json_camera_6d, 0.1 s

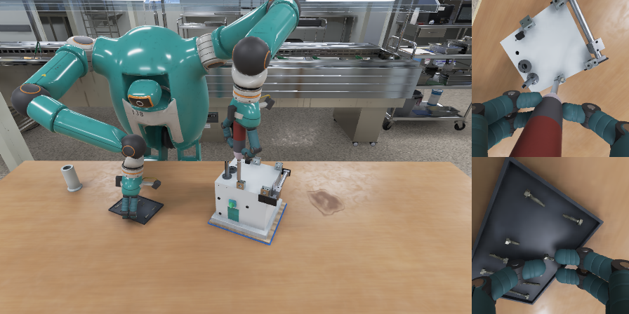R -334 180 836, -18 90 40, 18 44 -88, 9, tips 0 -14 130, 12 13 130, -12 13 130. L 11 -16 656, -8 77 63, 53 57 -62, 21, tips 0 19 128, 12 -17 130, -12 -21 129. Base. Camera 607, 0 -84 -54
{"right": {"position": [-0.334, 0.180, 0.836], "rotation": [0.966, 0.088, 0.244, 0.183, 0.436, -0.881], "gripper": 0.009, "thumb": [0.000, -0.014, 0.130], "index": [0.012, 0.013, 0.130], "middle": [-0.012, 0.013, 0.130]}, "left": {"position": [0.011, -0.016, 0.656], "rotation": [0.841, -0.286, 0.459, 0.535, 0.569, -0.625], "gripper": 0.021, "thumb": [0.000, 0.019, 0.128], "index": [0.012, -0.017, 0.130], "middle": [-0.012, -0.021, 0.129]}, "base": [0.000, 0.000, 0.000]}

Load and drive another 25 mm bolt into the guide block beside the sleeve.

{"right": {"position": [-0.334, 0.181, 0.836], "rotation": [0.966, 0.087, 0.243, 0.183, 0.436, -0.881], "gripper": 0.009, "thumb": [0.000, -0.014, 0.129], "index": [0.012, 0.012, 0.131], "middle": [-0.012, 0.013, 0.130]}, "left": {"position": [0.011, -0.012, 0.658], "rotation": [0.841, -0.286, 0.459, 0.535, 0.569, -0.624], "gripper": 0.006, "thumb": [0.000, 0.009, 0.124], "index": [0.012, -0.004, 0.121], "middle": [-0.012, -0.011, 0.125]}, "base": [0.000, 0.000, 0.000]}
